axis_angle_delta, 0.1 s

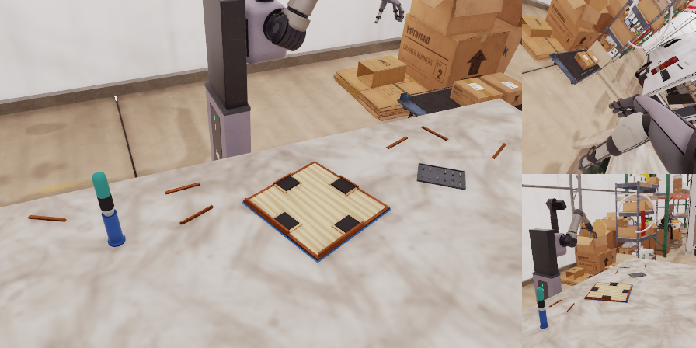R 571 -29 283, -1 1 -100, 100 0 -1, 81, tips 13 -10 103, 18 89 104, 3 89 105, -11 90 102. Base. Camera -574 -1544 914, 29 74 -61, 93 -37 0

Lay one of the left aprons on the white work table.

position: 0.1 -0.1 0.0
base: 4.7 -2.5 0.0
